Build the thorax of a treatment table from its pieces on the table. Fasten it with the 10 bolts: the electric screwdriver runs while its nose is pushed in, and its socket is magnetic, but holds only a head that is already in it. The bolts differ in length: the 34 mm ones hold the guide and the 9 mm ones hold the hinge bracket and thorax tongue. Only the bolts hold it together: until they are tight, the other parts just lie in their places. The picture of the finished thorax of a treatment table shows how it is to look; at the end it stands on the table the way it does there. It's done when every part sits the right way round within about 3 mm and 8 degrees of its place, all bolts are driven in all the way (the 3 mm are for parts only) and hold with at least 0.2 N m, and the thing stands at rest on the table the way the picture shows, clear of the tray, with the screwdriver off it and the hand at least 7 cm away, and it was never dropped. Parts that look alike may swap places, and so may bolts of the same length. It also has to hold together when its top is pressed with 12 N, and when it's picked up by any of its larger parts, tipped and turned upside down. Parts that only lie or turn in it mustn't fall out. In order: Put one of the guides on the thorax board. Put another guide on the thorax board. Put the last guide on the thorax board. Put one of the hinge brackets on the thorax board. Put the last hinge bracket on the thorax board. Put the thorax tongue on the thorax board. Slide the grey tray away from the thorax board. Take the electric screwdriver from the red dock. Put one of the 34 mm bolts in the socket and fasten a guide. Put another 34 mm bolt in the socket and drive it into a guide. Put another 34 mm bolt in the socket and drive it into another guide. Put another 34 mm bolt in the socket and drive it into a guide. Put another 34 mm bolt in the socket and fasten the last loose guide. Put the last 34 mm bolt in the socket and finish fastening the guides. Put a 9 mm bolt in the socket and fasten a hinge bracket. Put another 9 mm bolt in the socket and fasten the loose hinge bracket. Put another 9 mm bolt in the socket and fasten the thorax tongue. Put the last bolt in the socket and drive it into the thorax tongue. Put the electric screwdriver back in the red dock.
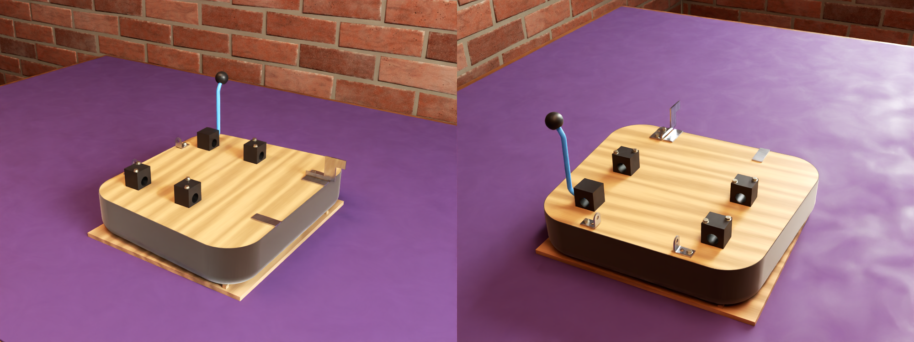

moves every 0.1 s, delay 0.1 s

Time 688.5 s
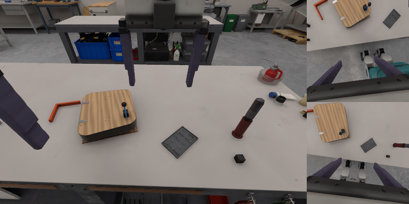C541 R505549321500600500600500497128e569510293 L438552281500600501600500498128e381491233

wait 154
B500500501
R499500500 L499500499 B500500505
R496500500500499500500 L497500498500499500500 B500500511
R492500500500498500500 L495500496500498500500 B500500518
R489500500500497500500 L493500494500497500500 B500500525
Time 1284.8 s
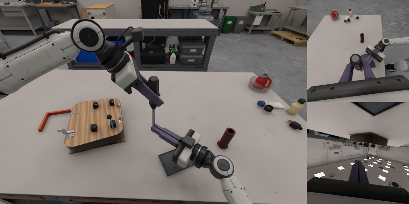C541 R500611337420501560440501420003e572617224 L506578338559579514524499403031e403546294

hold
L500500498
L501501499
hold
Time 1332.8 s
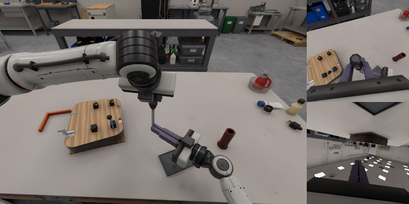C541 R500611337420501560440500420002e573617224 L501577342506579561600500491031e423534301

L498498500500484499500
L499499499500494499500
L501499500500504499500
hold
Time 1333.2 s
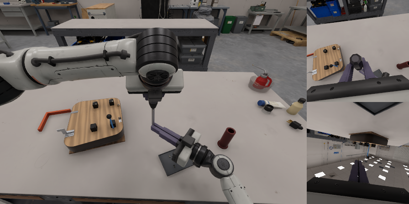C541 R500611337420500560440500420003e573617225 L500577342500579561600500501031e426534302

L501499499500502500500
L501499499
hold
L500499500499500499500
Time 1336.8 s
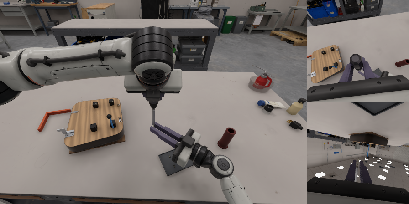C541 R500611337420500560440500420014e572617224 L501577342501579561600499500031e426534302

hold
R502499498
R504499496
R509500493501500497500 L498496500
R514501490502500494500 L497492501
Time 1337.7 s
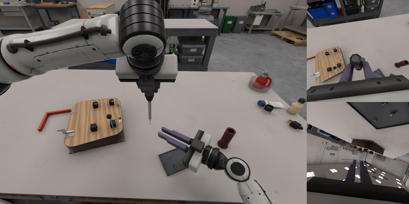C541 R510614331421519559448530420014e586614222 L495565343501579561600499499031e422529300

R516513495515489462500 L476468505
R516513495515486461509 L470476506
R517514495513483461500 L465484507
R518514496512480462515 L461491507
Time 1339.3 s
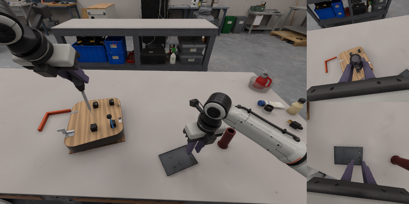C541 R543634322497600502595502532029e602581274 L435571354501579561600499498031e377539270

R504501499498495497500 L493523500
L496516499
R500500500500500500500 L498517500
L500523500
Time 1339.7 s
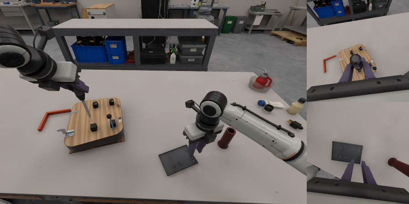C541 R544635322500600500593500537029e601581275 L433581355501579561600500498031e375542268

L500517499
L501506499
hold
hold
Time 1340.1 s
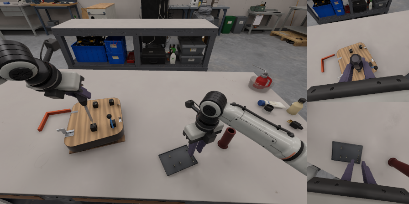C541 R544635322500600500593500537029e601581275 L433586355501579561600500498031e375544267

hold
hold
L500499500500501500500
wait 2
L500498499
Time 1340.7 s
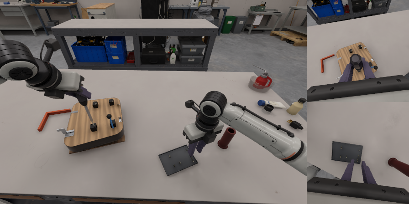C541 R544635322500600500593500537029e601581275 L433586355502580560600500497031e375544267

hold
hold
hold
hold
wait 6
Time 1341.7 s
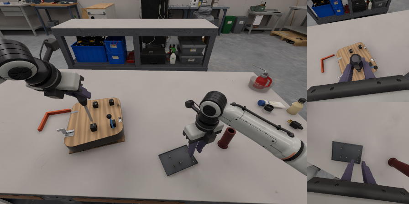C541 R544635322500600500593500537029e601581275 L433585355502580561600500497031e375544267

hold
hold
hold
hold
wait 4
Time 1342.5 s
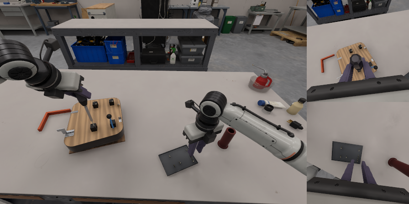C541 R544635322500600500593500537029e601581275 L433585355502580561600500497031e375544267

hold
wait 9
R500501500 L500500499
R500502500 L500502497
R499504500 L500503496
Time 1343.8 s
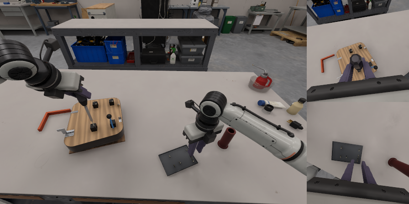C541 R544635322500600500593500537029e601581275 L433586354502580561600500497031e374544266

R499507499 L499502498
R499510499 L499501500
R500511501 L499502501
R500511501 L500502500
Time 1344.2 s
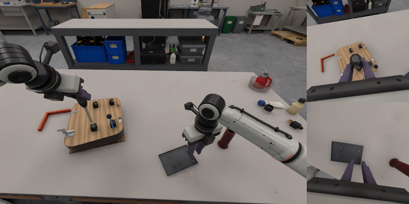C541 R544638322500600500593500537029e600582274 L433587354502580561600500497031e374545266

R500509500 L500502500
R500506499 L500502499
R500504499 L500502499
L500503499
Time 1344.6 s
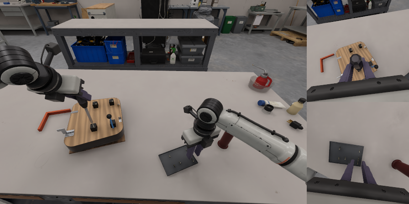C541 R543642322500600500593500537029e600583274 L433588354502579561600500497031e374545266

L500504500
L500505500
hold
hold
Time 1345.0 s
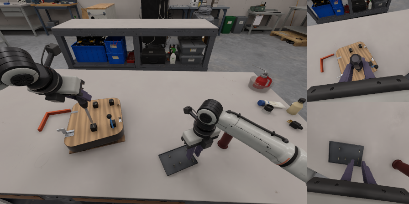C541 R543642322500600501593500537029e600583274 L433588354502579561600500497031e374545266

hold
hold
hold
hold
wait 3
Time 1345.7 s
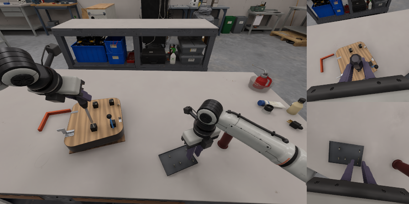C541 R544642322500600501593500537029e600583274 L433588354502579561600500497031e374545266

hold
hold
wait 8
L500502500
L500500500
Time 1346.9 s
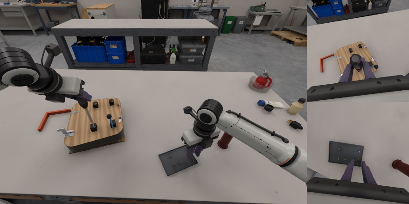C541 R544642322500600501593500537029e600583274 L433588354502579561600500497031e374545266

L500498500
L500495500
L500493500
L501492500
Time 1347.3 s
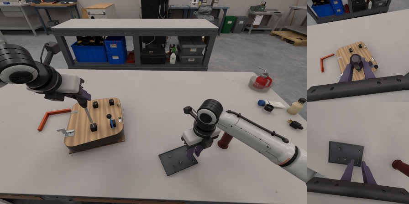C541 R544642322500600500593500537029e600583274 L433587354502580560600500497031e374545266

L501494501
L500496501
L499497500
hold
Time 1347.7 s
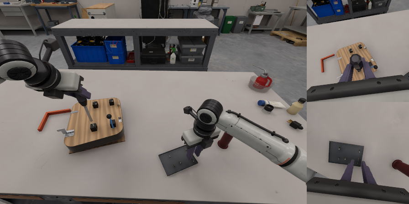C541 R544642322500600500593500537029e600583274 L433585354502580560600500497031e374544266

hold
hold
hold
hold
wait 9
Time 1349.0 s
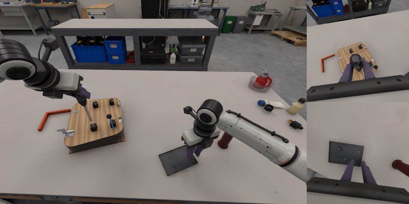C541 R544642322500600500593500537029e600583274 L433585354502580561600500497031e374544266

hold
hold
hold
hold
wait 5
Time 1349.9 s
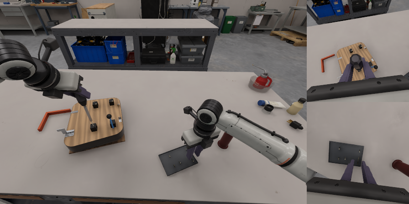C541 R544642322500600500593500537029e600583274 L433585354502580561600500497031e374544266

hold
hold
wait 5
L500502499
L500504499
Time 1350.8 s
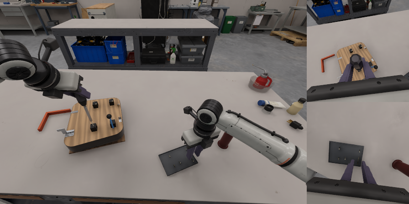C541 R544642322500600500593500537029e600583274 L433585354502580561600500497031e374544266

L500504499
L501503500
L501502500
L500502501
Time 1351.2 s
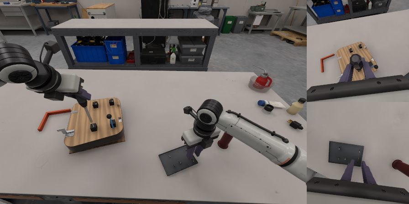C541 R544642322500600500593500537029e600583274 L433587354502580561600500497031e374545266

L500502501
L500502500
L500502499
L500502499
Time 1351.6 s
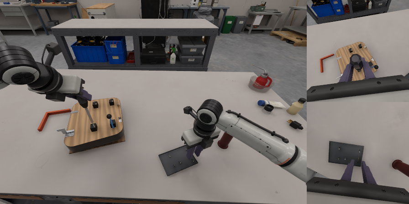C541 R544642322500600500593500537029e600583274 L433588354502580561600499497031e374545266

L500502499
L500502499
hold
hold
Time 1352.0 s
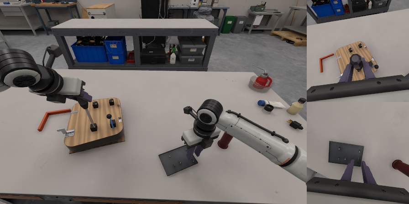C541 R544642322500600500593500537029e600583274 L433590354502579561600500497031e374546266

hold
hold
hold
hold
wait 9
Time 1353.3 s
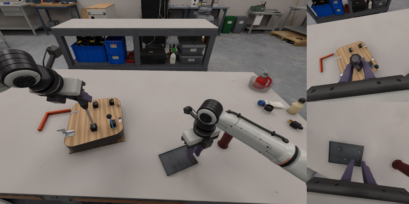C541 R544642322500600500593500537029e600583274 L433590354502580561600500497031e374546266

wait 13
R500500500500500500480
R500501500500500499500 L500503500e499498499
R500502500501500498500 L500508500
R500504500502502496500 L500509500
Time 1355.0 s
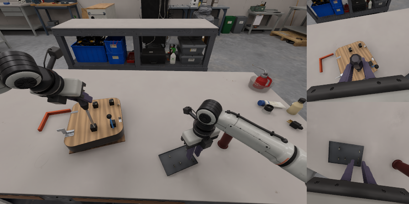C541 R544643322502600501593498537019e599583274 L433592354502579561600499497031e374546266

R499506500502503494500 L500508499
R500508500502503493500 L500506499
R500508500502502494500 L500505499
R501507499502502496500 L500505499
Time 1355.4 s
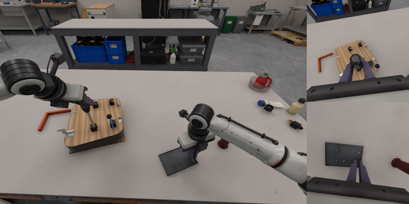C541 R544646322511599504594488532009e596585275 L433595354502579561600499497031e374547265

R500506500501501498500 L500505499
R500505500 L500505499
R499504500500500499500
R499502499 L500505499
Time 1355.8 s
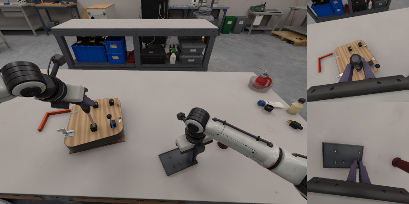C541 R543648322513599505594486531009e595586275 L433595354502579561600500497031e374547265

R498501499
R497500499 L500505499
R496500500500500501500
L500505499
